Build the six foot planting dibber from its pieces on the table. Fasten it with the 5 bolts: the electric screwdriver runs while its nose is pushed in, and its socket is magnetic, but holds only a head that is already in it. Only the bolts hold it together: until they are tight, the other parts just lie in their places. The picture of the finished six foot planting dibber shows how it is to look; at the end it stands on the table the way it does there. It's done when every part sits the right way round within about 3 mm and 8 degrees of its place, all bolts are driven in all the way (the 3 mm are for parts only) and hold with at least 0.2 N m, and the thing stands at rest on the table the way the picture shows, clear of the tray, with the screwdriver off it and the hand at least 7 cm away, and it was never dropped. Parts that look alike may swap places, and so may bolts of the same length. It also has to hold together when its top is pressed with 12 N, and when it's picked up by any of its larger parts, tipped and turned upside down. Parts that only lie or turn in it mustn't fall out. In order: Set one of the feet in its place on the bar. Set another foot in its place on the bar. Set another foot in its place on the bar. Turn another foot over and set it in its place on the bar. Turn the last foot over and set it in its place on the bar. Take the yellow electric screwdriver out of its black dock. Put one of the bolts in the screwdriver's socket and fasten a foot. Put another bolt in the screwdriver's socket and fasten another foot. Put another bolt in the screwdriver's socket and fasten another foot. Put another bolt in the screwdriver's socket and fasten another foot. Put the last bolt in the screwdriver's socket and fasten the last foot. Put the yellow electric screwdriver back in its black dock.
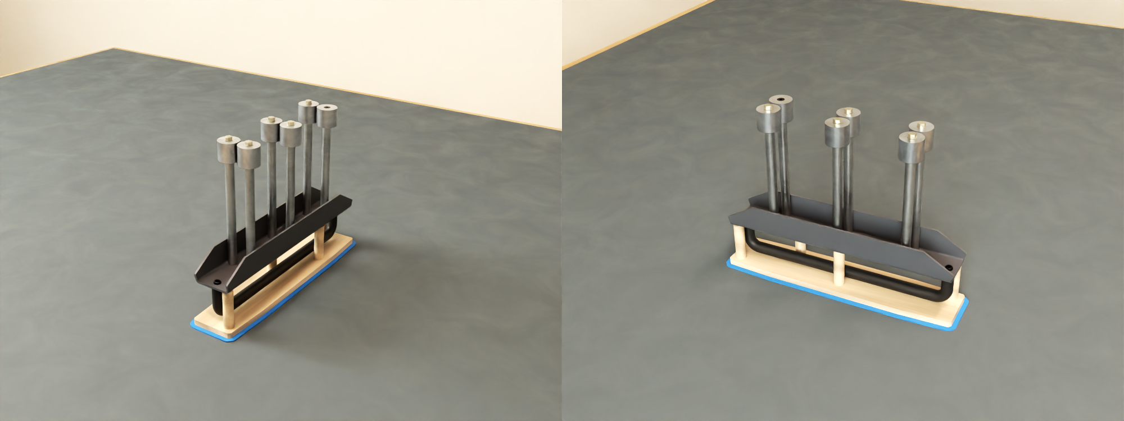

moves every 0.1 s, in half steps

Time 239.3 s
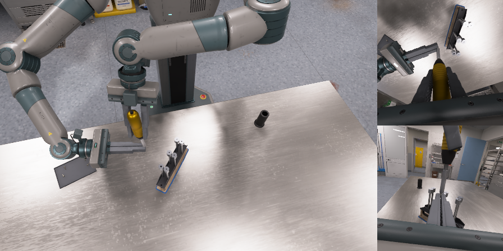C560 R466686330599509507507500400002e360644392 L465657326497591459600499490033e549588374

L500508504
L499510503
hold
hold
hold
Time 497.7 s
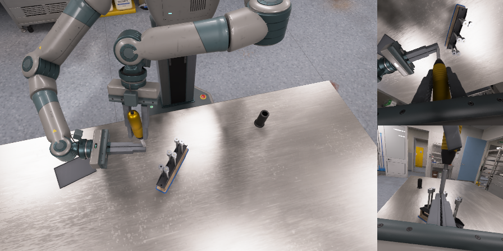C560 R467686329599509507507500400002e366663401 L465657326496591459599499490033e550588374

L503500505
R502496503 L502496503
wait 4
L502496503
hold
L502502503
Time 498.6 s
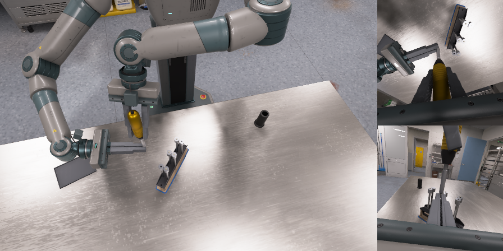C560 R467686330599509507507500400002e366663401 L465657326496591459599499490033e550588374

L502506503
L502508503
L502508503
hold
hold
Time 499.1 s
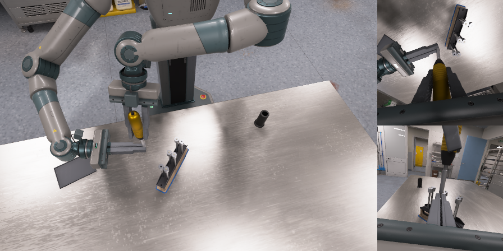C560 R467686330599510507507500400002e366663401 L465658326496591459600499490033e550589374

hold
hold
R501492502
hold
hold
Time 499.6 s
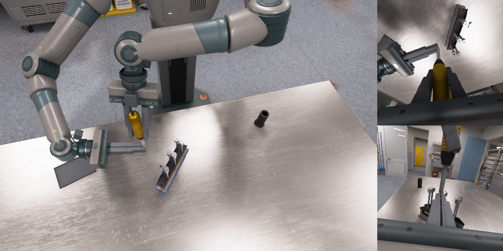C560 R467686329599509507507500400002e366663401 L465658326497591459600499490033e550589374

hold
hold
hold
L500496504
L500492504
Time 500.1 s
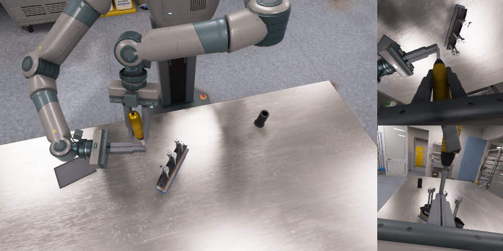C560 R466686329599509507507500400001e366663401 L465658326497591459599499490033e550589374

hold
hold
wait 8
L500496504
hold
hold
